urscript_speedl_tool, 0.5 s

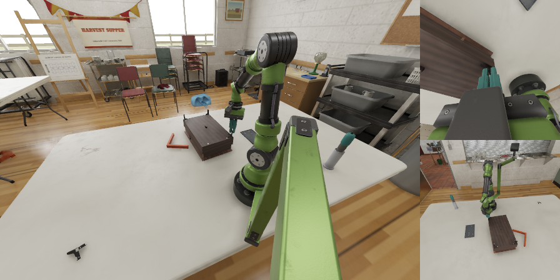R 121 424 651, -4 99 -13, 94 -1 -33, 6. Camera 561, 0 60 80, 100 0 0

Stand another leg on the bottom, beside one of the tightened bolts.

speedl(in_tool([0.001, 0.000, 0.003, 0.00, 0.00, -0.02]), a=5)
rq_move(197)
